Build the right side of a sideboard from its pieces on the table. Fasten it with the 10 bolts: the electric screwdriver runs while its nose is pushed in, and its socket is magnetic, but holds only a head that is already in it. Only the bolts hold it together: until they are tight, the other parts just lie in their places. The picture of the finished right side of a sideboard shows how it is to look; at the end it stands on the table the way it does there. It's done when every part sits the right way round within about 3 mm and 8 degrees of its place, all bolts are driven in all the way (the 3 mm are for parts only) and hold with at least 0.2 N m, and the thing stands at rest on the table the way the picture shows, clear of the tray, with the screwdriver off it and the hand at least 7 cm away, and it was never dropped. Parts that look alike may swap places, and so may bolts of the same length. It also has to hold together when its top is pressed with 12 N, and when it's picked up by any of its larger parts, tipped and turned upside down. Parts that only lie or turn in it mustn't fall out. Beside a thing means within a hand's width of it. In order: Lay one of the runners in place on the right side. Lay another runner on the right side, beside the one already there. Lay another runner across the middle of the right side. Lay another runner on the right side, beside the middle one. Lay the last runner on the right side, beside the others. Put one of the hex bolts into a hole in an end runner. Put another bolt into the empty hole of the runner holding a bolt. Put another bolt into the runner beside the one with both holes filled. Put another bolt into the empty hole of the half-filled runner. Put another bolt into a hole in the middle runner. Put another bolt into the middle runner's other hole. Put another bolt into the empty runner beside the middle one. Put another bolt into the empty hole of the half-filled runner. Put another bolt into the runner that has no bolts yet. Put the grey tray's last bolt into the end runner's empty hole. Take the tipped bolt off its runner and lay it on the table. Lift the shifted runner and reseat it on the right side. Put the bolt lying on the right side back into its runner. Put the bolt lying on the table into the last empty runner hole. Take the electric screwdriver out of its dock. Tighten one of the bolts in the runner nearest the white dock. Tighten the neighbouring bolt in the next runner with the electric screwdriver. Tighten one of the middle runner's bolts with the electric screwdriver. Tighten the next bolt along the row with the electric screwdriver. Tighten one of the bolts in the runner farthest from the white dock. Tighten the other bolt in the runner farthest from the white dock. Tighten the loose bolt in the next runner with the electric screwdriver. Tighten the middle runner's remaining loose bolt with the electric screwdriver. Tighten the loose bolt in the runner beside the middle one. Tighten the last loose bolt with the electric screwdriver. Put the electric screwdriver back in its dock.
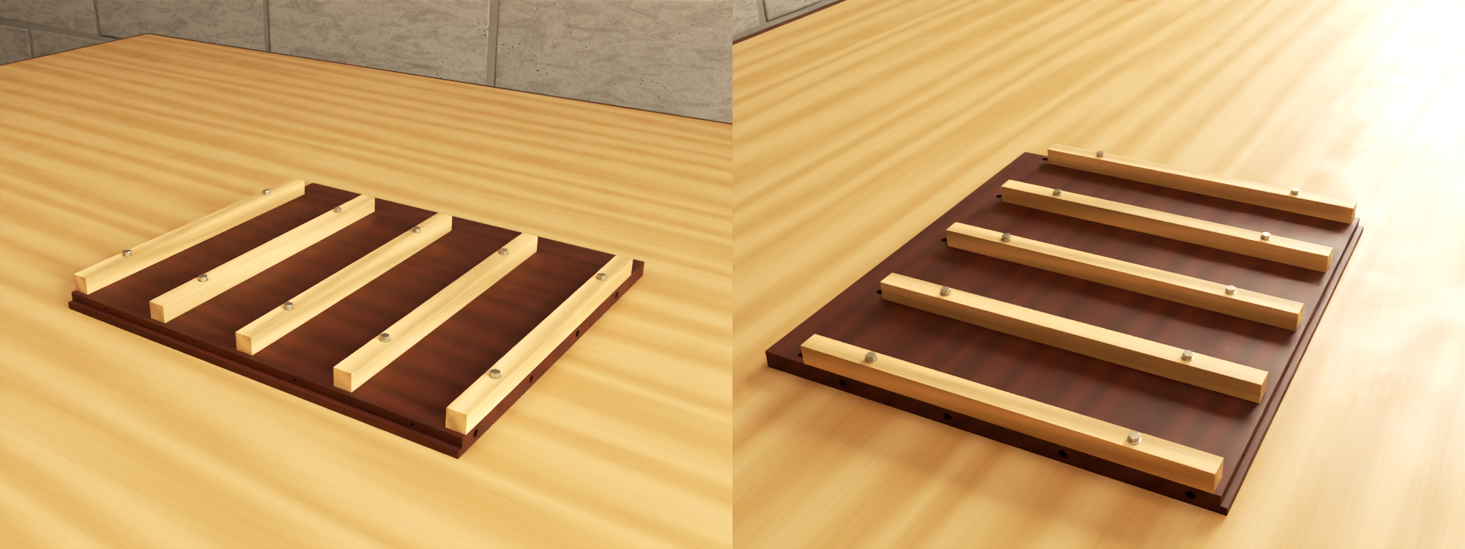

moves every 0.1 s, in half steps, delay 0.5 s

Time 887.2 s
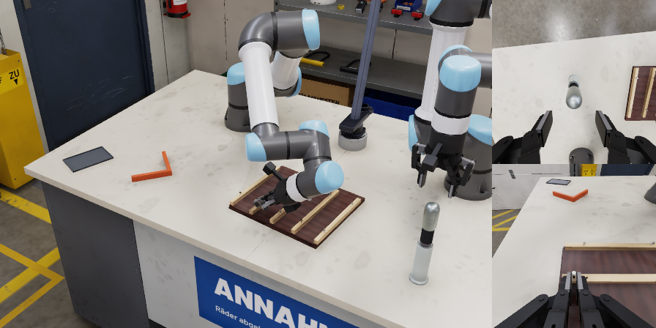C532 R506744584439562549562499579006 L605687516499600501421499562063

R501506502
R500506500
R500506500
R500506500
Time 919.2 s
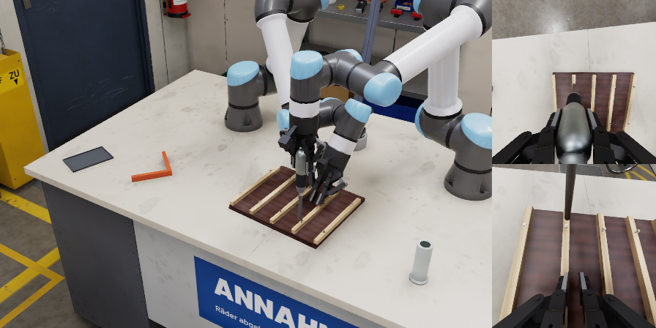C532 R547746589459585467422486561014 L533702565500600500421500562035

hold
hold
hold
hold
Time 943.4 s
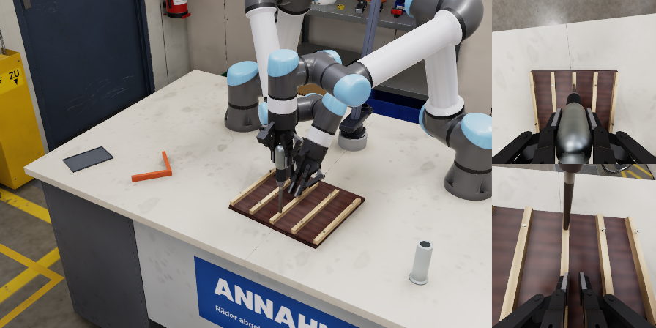C532 R532746600459585466422487561014 L520706579500600500421500562035

hold
hold
L500508500
hold
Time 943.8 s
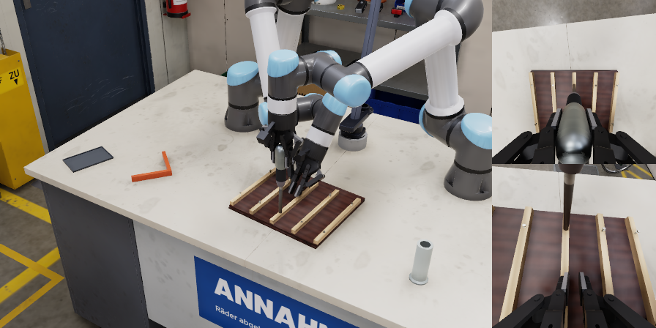C532 R532746600459585466422487561014 L520706579500600500421500562035

hold
hold
hold
hold
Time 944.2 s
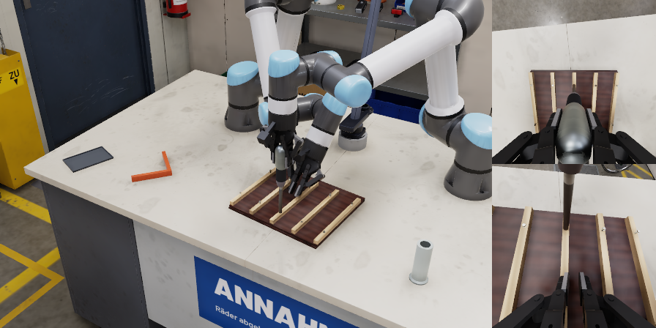C532 R532746600459585466422487561014 L520706579500600500421499562035

hold
L500510500
hold
hold
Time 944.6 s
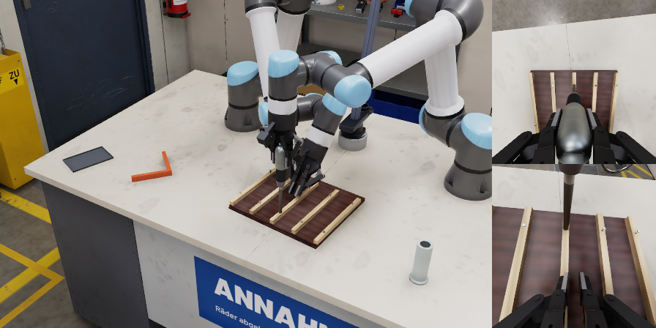C532 R532746600459585467422487561014 L520706579500600500421500562035

hold
L501510502
hold
hold
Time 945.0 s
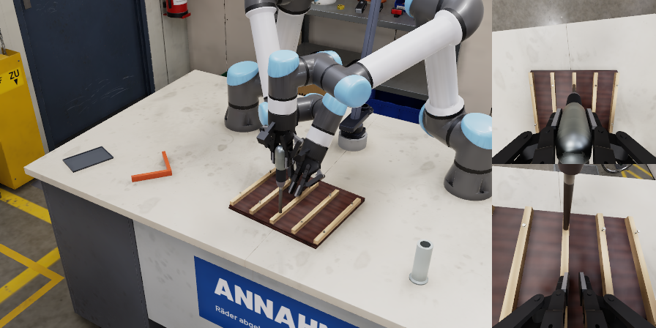C532 R532746600459585467422487561014 L520706579500600500421500562035

hold
hold
hold
hold
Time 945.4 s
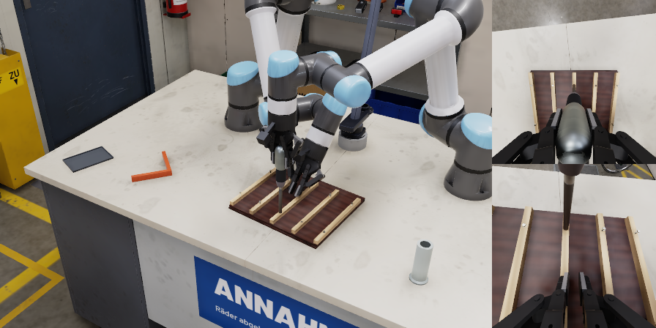C532 R532746600459585467422487561014 L520706579500600500421500562035

hold
hold
hold
hold
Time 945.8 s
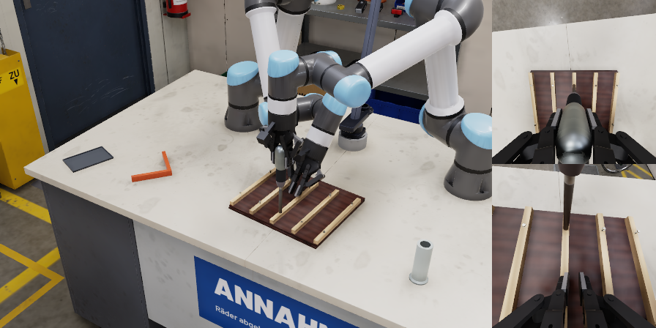C532 R532746600459585467422487561014 L520706579500600500421500562035

hold
hold
hold
hold
